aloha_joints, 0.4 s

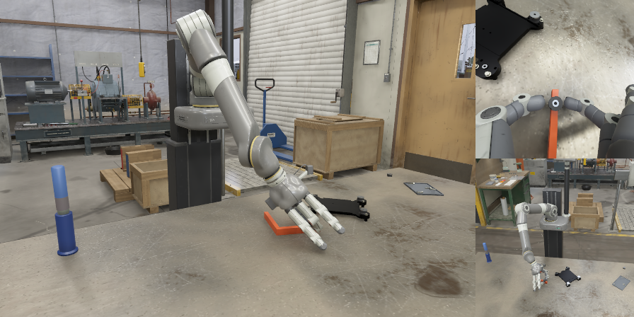R joints 32 64 27 98 34 25 -49, 663 50 18, 27 55 -79, 95 -31 10, 31, tips 0 -29 158, 30 125 157, 0 26 160, -30 124 158. Torso joints 795. Base. Camera 1360 -598 426, -85 48 -22, 49 87 0
[0.567, 1.114, 0.469, 1.716, 0.595, 0.438, -0.855, 0.21, 0.000, -0.029, 0.158, 0.030, 0.125, 0.157, 0.000, 0.026, 0.160, -0.030, 0.124, 0.158, 0.795, 0.000, 0.000, 0.000]

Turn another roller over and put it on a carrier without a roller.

[0.687, 1.200, 0.561, 1.706, 0.625, 0.470, -1.010, 0.21, 0.000, -0.028, 0.158, 0.030, 0.124, 0.157, 0.000, 0.027, 0.160, -0.030, 0.125, 0.157, 0.795, 0.000, 0.000, 0.000]
